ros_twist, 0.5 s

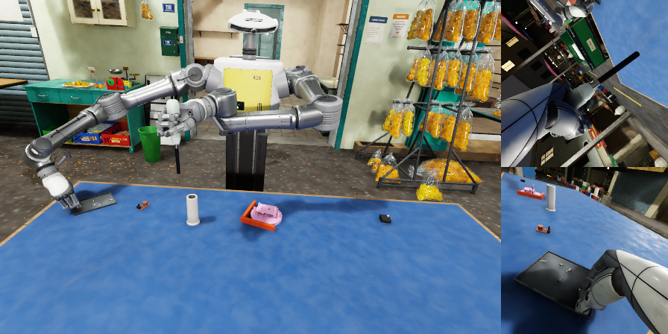R 513 -625 5, -23 21 -95, 74 67 -3, 0, tips 19 43 121, 19 58 122, 7 47 74, -11 45 66. L 729 -181 398, 99 -9 -6, 9 99 14, 0, tips 19 -51 133, 17 -65 134, 7 -43 81, -10 -38 75. Base. Camera 1391 39 628, -90 -1 -43, -3 100 5

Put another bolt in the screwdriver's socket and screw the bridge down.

right_twist: {linear: {x: 0.000, y: 0.000, z: 0.006}, angular: {x: 0.00, y: 0.00, z: 0.00}}
right_gripper: {position: 0.000}
right_thumb: {thumb_x: 0.000, thumb_y: 0.000, thumb_z: 0.000}
right_index: {index_x: 0.000, index_y: 0.000, index_z: 0.000}
right_middle: {middle_x: 0.000, middle_y: 0.000, middle_z: 0.000}
right_ring: {ring_x: 0.000, ring_y: 0.000, ring_z: 0.000}
left_twist: {linear: {x: 0.000, y: 0.000, z: 0.000}, angular: {x: 0.00, y: 0.00, z: 0.00}}
left_gripper: {position: 0.000}
left_thumb: {thumb_x: 0.000, thumb_y: 0.000, thumb_z: 0.000}
left_index: {index_x: 0.000, index_y: 0.000, index_z: 0.000}
left_middle: {middle_x: 0.000, middle_y: 0.000, middle_z: 0.000}
left_ring: {ring_x: 0.000, ring_y: 0.000, ring_z: 0.000}
cmd_vel: {linear: {x: 0.000, y: 0.000}, angular: {z: 0.000}}
